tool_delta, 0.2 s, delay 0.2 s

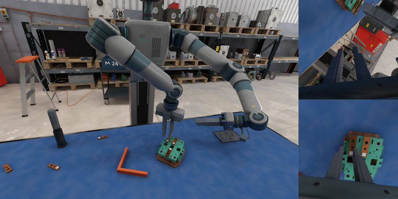R 110 473 552, 0 100 0, 86 0 -51, 22. L 285 427 610, -85 34 40, -51 -72 -46, 23. Base. Camera 551, 2 44 90, 100 -4 0

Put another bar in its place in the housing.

R465417466500500517514 L500500500500500500500 B500500500
